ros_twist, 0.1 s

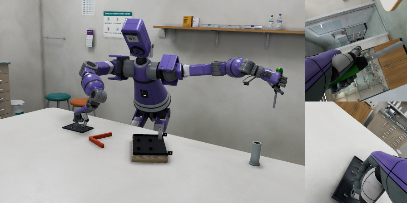R 602 -164 778, 0 -4 -100, -13 -99 4, 0, tips 18 41 105, 19 54 107, 7 44 68, -10 42 60. L 290 882 1072, -50 79 -35, -84 -55 -2, 0, tips 63 -97 78, 21 -37 80, 5 -32 71, -10 -30 68. Base. Camera 2004 725 1324, -92 -31 -23, -33 94 4

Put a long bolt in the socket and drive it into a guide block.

right_twist: {linear: {x: -0.008, y: 0.020, z: 0.063}, angular: {x: 0.08, y: -0.04, z: 0.19}}
right_gripper: {position: 0.000}
right_thumb: {thumb_x: 0.000, thumb_y: 0.000, thumb_z: 0.000}
right_index: {index_x: 0.000, index_y: 0.000, index_z: 0.000}
right_middle: {middle_x: 0.000, middle_y: 0.000, middle_z: 0.000}
right_ring: {ring_x: 0.000, ring_y: 0.000, ring_z: 0.000}
left_twist: {linear: {x: 0.070, y: -0.170, z: -0.025}, angular: {x: -0.26, y: -0.35, z: -0.42}}
left_gripper: {position: 0.000}
left_thumb: {thumb_x: 0.000, thumb_y: 0.000, thumb_z: 0.000}
left_index: {index_x: 0.000, index_y: 0.000, index_z: 0.000}
left_middle: {middle_x: 0.000, middle_y: 0.000, middle_z: 0.000}
left_ring: {ring_x: 0.000, ring_y: 0.000, ring_z: 0.000}
cmd_vel: {linear: {x: 0.000, y: 0.000}, angular: {z: 0.00}}
